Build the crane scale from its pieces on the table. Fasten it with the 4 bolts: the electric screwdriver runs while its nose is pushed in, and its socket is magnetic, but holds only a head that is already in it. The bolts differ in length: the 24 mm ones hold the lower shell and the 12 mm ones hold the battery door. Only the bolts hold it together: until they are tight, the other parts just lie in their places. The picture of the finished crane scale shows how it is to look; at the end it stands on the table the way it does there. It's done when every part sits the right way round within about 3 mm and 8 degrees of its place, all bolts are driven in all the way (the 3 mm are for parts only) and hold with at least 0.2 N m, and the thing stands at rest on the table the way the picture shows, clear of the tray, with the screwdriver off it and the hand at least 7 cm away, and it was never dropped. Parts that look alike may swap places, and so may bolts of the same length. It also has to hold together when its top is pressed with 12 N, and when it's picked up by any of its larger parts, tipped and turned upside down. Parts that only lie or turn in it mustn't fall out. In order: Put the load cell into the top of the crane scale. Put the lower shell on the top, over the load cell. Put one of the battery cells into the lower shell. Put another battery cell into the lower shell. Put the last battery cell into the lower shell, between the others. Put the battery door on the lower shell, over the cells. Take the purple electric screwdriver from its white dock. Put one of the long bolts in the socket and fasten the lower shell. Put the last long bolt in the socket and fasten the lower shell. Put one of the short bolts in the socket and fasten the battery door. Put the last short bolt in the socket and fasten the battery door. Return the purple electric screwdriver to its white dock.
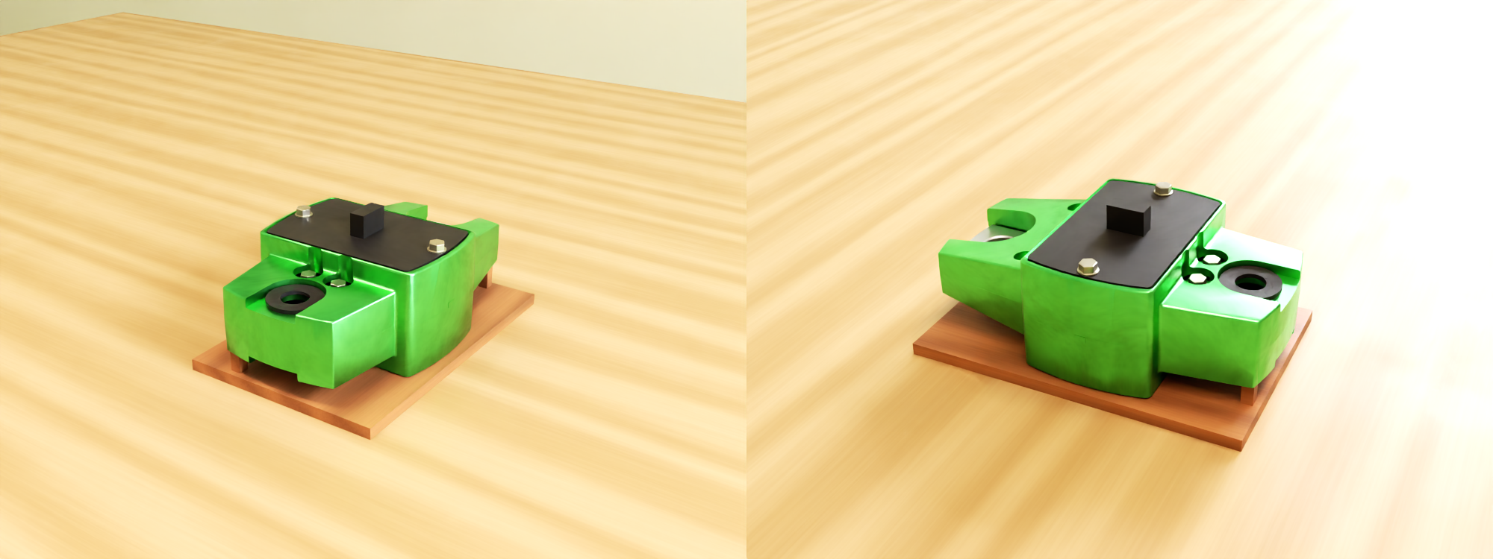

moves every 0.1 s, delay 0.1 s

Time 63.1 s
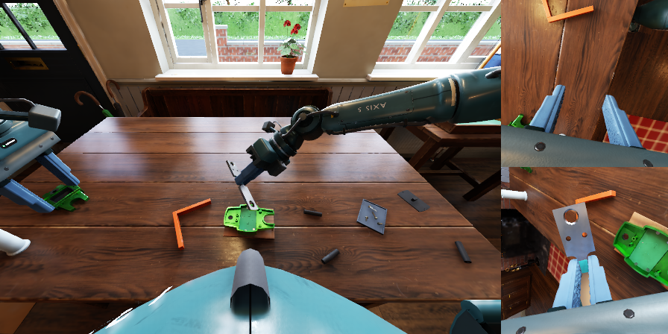C543 R492585325436576486558559556012e588512302 L411561298501600500501500400049e365537247 E500543

R505528498518478482500
R505529497516477481500
R504528496514476481500
R505527496512475481500
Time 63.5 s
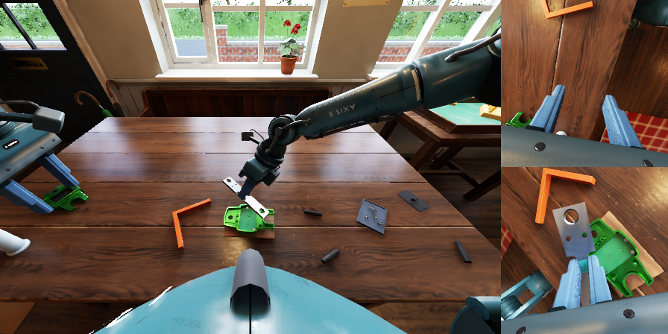C543 R494595324459591489548532582012e577507305 L411561298501600499501499400049e365537248 E500543

R506528497511474481500
R506529498510475482500
R504531499509477484500
R503530500508481486500e468513504
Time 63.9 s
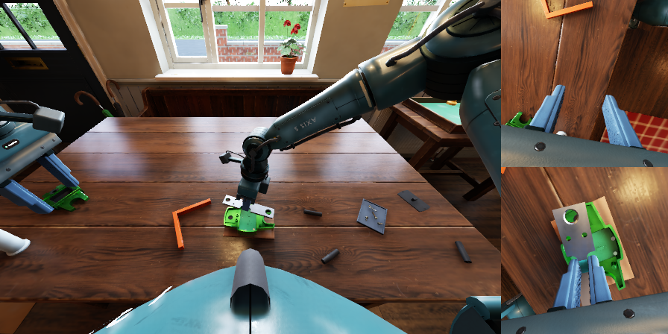C543 R496607323488599494520508598012e560506307 L411561298501600499501499400049e365537248 E500543

R502524500506488491500e482516505
R501516500503495496500
R501507500
hold
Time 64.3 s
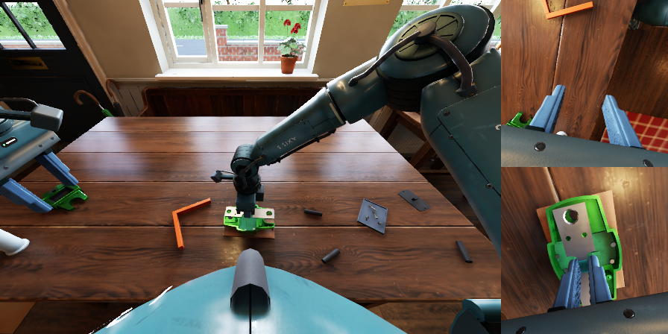C543 R496616323500600500506500600012e551510309 L411560298501600499501499400049e365537248 E500543

R500500500
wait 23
R500500500
R500502501e503505502
R500504501
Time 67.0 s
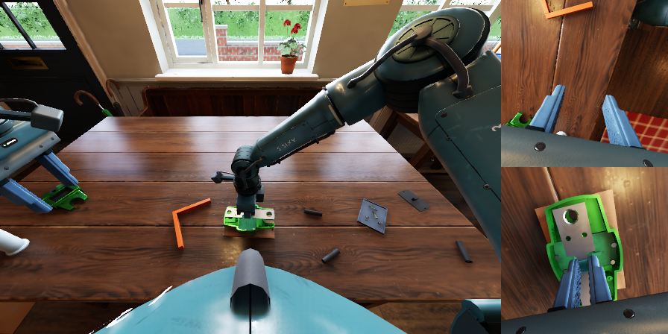C543 R497617323500600500506500600012e551511309 L411561298501600499501499400049e365537248 E500543

R501505501e506509503
R501504501
R500504501e506510504
R500503501
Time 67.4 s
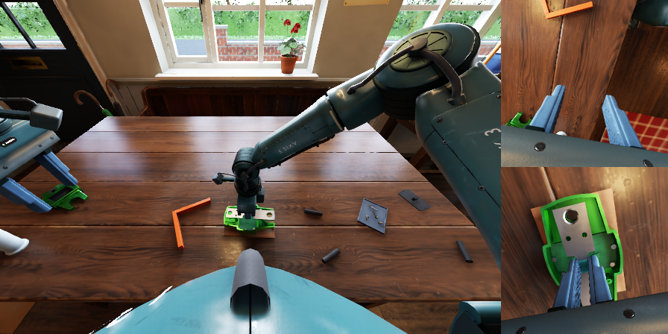C543 R497618324500600500506500600012e552514310 L411560298501600499501499400049e365537248 E500543

R500504500e506510503
R500504500
R500504500
R500503500
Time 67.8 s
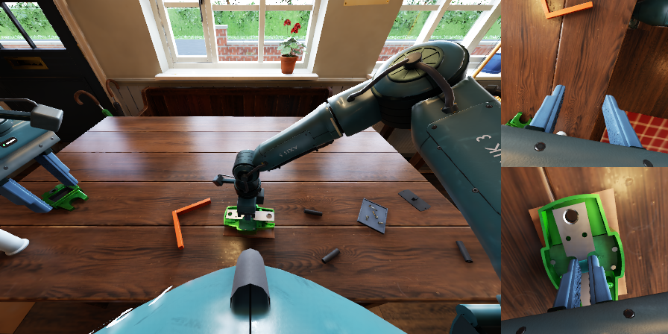C543 R497620324500600500506500600012e554518311 L411560298501600499501499400049e365537248 E500543

R500503500
R500503500
R500503500
R500500500
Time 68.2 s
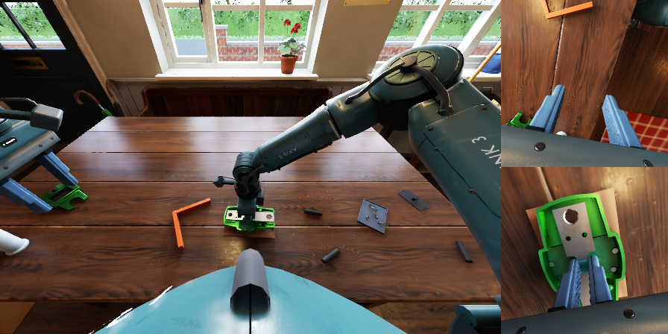C543 R497621324499600500506500600012e554519312 L411560298501600499501499400049e365537248 E500543

hold
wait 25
R500500499
hold
hold
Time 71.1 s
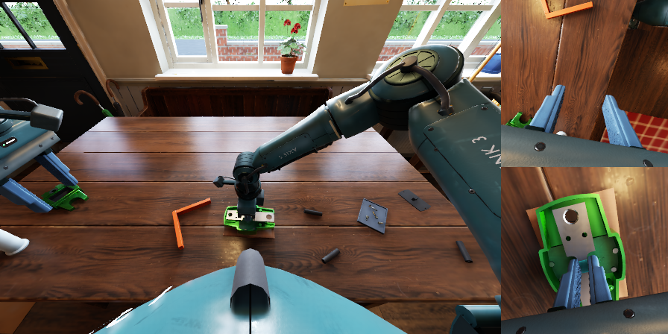C543 R497621324500600500506500600012e554519312 L411560298501600499501499400049e365537248 E500543

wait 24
R500500500500500500515
R500500500500500500511
hold
hold
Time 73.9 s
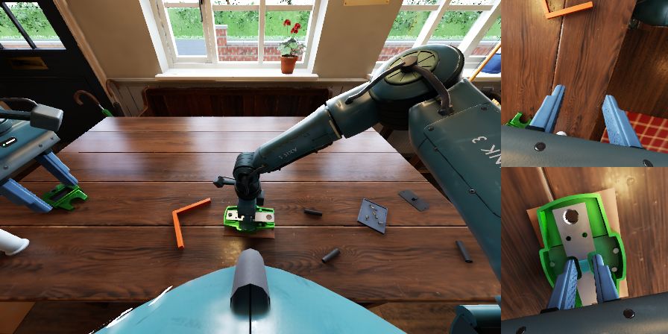C543 R497621324500600500506500600023e554519312 L411560298501600499501499400049e365537248 E500543

R500497500
R500491500
R500482500
R500473500
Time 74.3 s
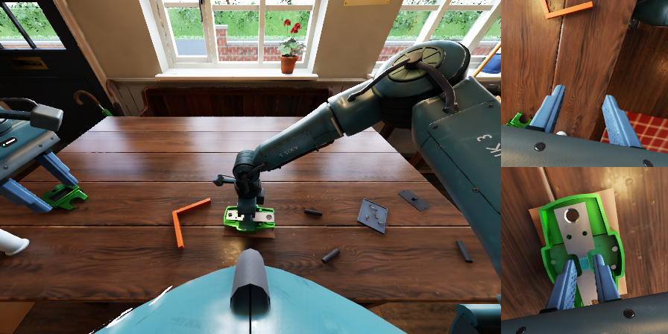C543 R497618324500600500506500600023e555516311 L411560298501600499501499400049e365537248 E500543

R501471500
R500476500
R500485500
R500493499
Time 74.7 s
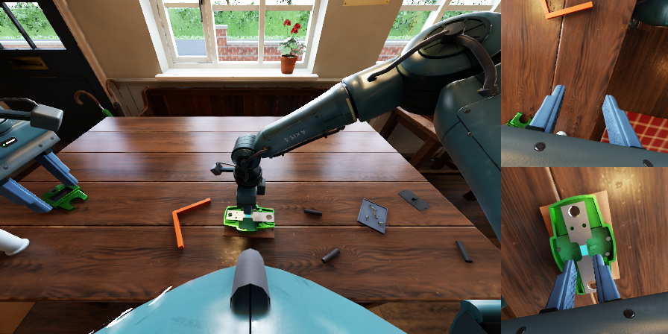C543 R497608324500600500506500600023e558511309 L411560298501600499501499400049e365537248 E500543

hold
hold
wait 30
B500501500
B500504500
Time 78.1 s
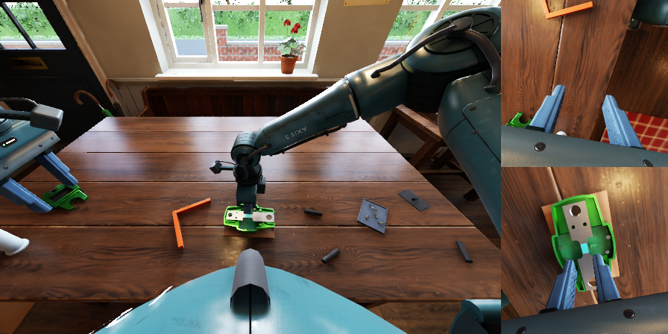C543 R497607324500600500506500600023e558511309 L411560298501600499501499400049e365537248 E500543

B500507500
B500511500
B500515500
B500518500
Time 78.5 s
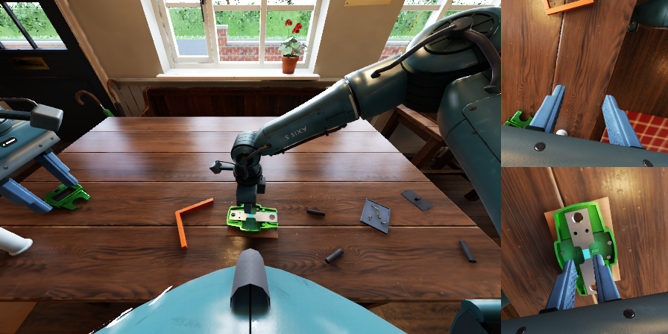C543 R497607323500600500506500600023e558511309 L411560298501600499501499400049e365537248 E500543

B500521500
B500524500
B500527500
B500530500
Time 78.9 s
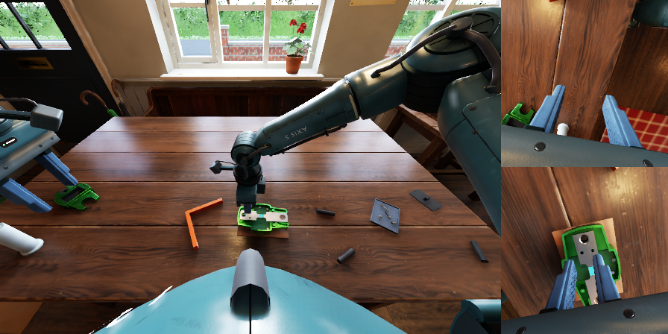C543 R497607324500600500506500600023e558511309 L411560298501600499501499400049e365537248 E500543

B500532500
B500534500
B500536500
B500538500
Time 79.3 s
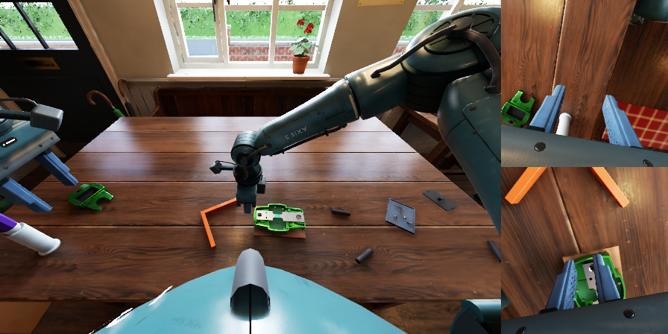C543 R497607324500600500506500600023e560511309 L411560298501600499501499400049e367537248 E500543

B500539500
B500540500
B500541500
B500541500
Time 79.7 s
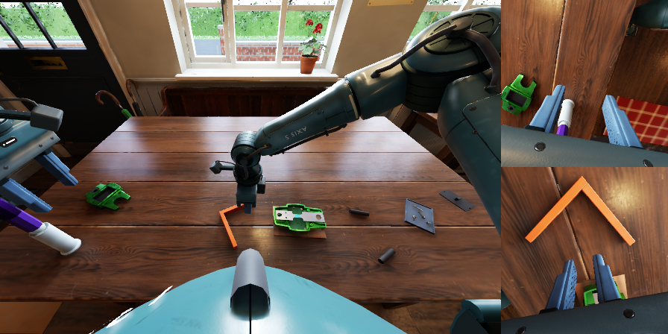C543 R497607324500600500506500600023e560511309 L411560298501600499501499400049e367537248 E500543

B500541500
B500541500
B500540500
B500539500
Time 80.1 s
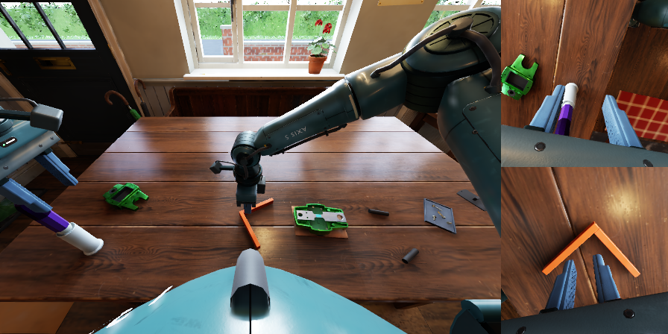C543 R497607324500600500506500600023e558511309 L411560298501600499501499400049e365537248 E500543

B500538500
B500536500
B500534500
B500532500
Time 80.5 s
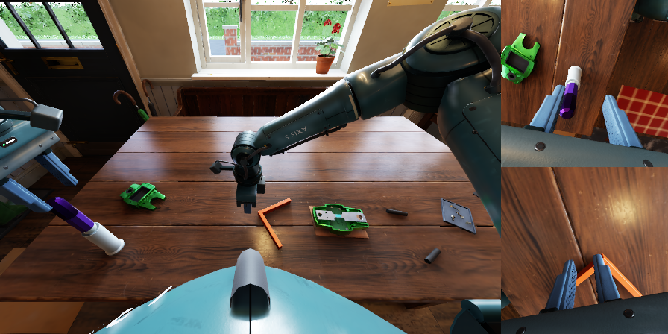C543 R497607324500600500506500600023e558511309 L411560298501600499501499400049e365537248 E500543

B500530500
B500527500
B500524500
B500521500
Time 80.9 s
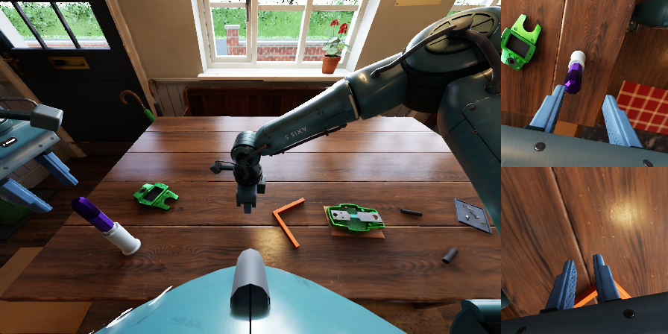C543 R497607324500600500506500600023e559511309 L411560298501600499501499400049e366537248 E500543

B500517500
B500514500
B500511500
B500508500
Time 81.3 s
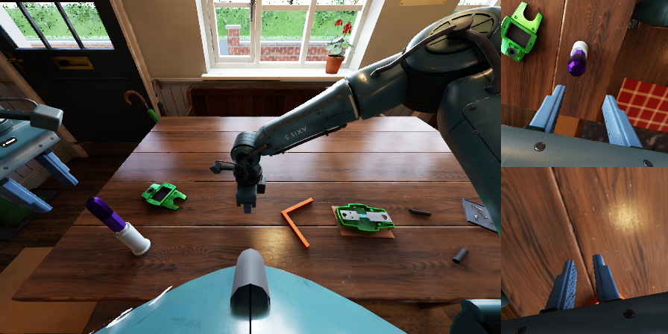C543 R497607324500600500506500600023e558511309 L411560298501600499501499400049e365537248 E500543

hold
hold
hold
hold
